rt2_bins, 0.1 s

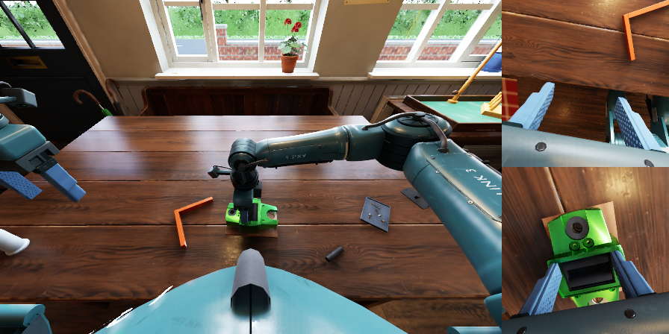R 399 16 74, 0 0 -100, 100 -7 0, 63. L 296 348 284, -1 -1 -100, -7 -100 1, 76. Base. Head 0 43. Camera 112 0 516, 73 0 -68, 0 -100 0

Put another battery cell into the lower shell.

0 128 128 138 128 128 128 108 128 128 128 128 128 128 79 128 128 128 128 128
